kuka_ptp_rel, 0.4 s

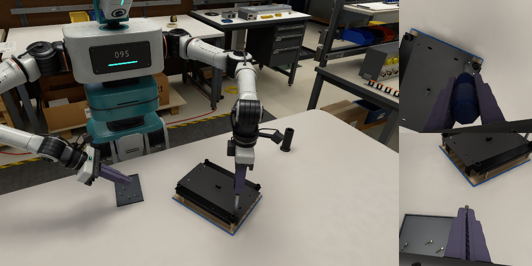R joints 68 63 -102 121 -86 25 -37, 369 -83 105, 14 73 -67, 98 -20 -1, 2. L joints 88 25 -91 56 -90 88 -89, 607 215 179, 1 0 -100, 86 -50 1, 29. Torso joints 391. Base. Camera 1091 -165 782, -74 37 -57, 43 90 2

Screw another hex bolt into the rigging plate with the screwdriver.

R: PTP_REL {A1 -18.61, A2 -2.29, A3 20.10, A4 -11.46, A5 38.29, A6 4.24, A7 -43.74}
R: GRIP(0.0)
L: PTP_REL {A1 -0.05, A2 0.01, A3 -0.01, A4 0.05, A5 -0.01, A6 -0.05, A7 0.04}
L: GRIP(0.0)
